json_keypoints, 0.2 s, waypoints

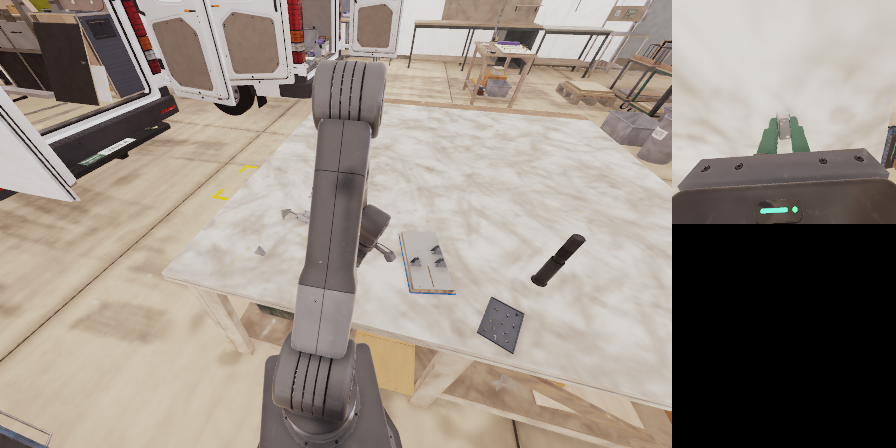R 440 -143 47, 14 18 -97, -78 63 0, 16. Base. Camera -86 -12 736, 73 -10 -68, -13 -99 0
{"arm": {"points": [422.5, -164.0, 163.7, 453.7, -154.3, 46.8, 425.5, -131.5, 46.8]}, "base": [0.0, 0.0, 0.000]}

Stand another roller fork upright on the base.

{"arm": {"points": [437.5, -145.6, 168.2, 450.4, -144.6, 48.5, 433.8, -133.0, 48.5]}, "base": [0.1, 0.2, 0.000]}
